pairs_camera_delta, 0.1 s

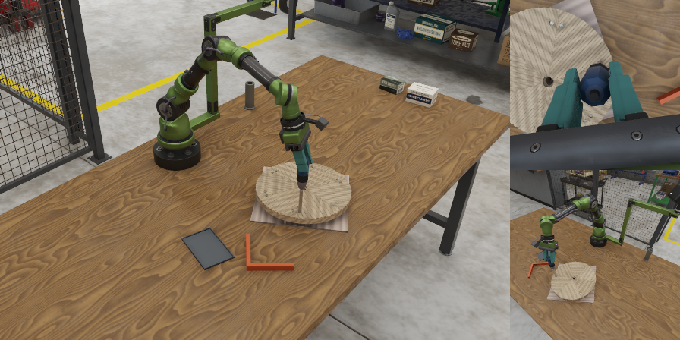R 143 -17 1540, 28 84 47, -34 54 -77, 31. Camera 1079, 2 -82 -57

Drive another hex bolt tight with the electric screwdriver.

position x=+0 y=+5 z=+4 rotation rx=-0.1 ry=+0.0 rz=+0.1 grip=-31
